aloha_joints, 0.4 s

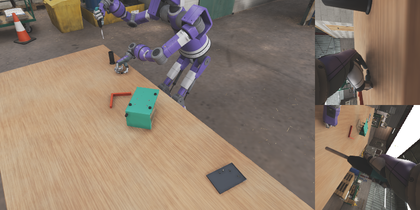R joints 57 60 13 106 94 -65 -97, 567 -362 355, 94 -6 -34, 6 100 0, 0, tips 64 96 79, 21 35 81, 5 31 73, -11 24 54. L joints 84 -10 -93 76 -5 -98 38, 512 -111 2, 41 65 -64, -86 52 -2, 11, tips 17 -28 106, 17 -66 108, 6 -43 74, -10 -40 66. Torso joints 362. Base. Camera 1104 1143 845, -45 -61 -65, -80 60 0
[1.462, -0.175, -1.625, 1.322, -0.095, -1.709, 0.665, 0.12, 0.017, -0.028, 0.106, 0.017, -0.066, 0.108, 0.006, -0.043, 0.074, -0.010, -0.040, 0.066, 0.998, 1.044, 0.230, 1.853, 1.637, -1.132, -1.688, 0.00, 0.064, 0.096, 0.079, 0.021, 0.035, 0.081, 0.005, 0.031, 0.073, -0.011, 0.024, 0.054, 0.362, 0.000, 0.000, 0.000]

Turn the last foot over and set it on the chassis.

[1.461, -0.174, -1.626, 1.321, -0.096, -1.708, 0.666, 0.04, 0.018, -0.032, 0.107, 0.019, -0.057, 0.108, 0.006, -0.044, 0.075, -0.010, -0.040, 0.066, 1.004, 1.049, 0.225, 1.852, 1.639, -1.136, -1.682, 0.00, 0.064, 0.095, 0.080, 0.021, 0.034, 0.075, 0.005, 0.031, 0.067, -0.011, 0.027, 0.051, 0.362, 0.000, 0.000, 0.000]
